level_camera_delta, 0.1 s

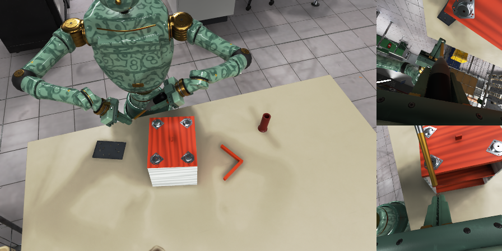R -274 991 727, 64 77 4, 7 0 -100, 2. L -153 875 733, -88 46 -14, 25 18 -95, 36. Base. Camera 1219, -1 82 58, 100 2 0

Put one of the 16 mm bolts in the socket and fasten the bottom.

R502498500500500500498 L500499500500500500490 B500500500
